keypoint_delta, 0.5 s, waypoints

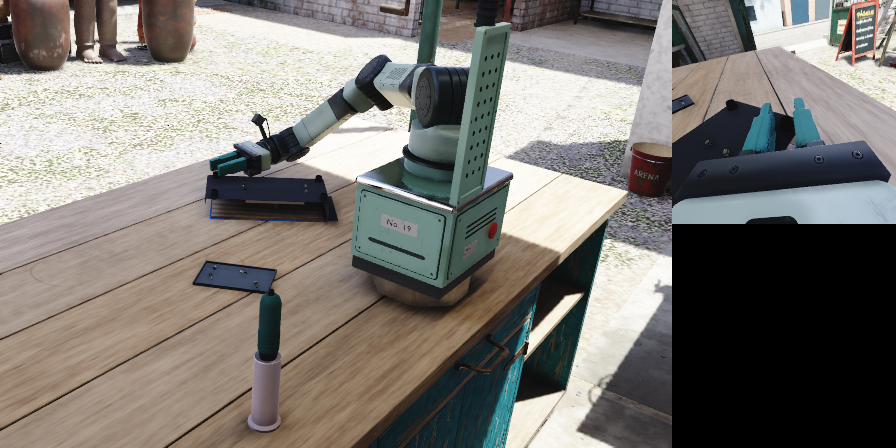R -233 638 1733, -76 12 -63, -64 -4 77, 27. Camera 1478, 3 40 91, 100 -8 0

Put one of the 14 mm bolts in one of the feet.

R491464469494504506497510509
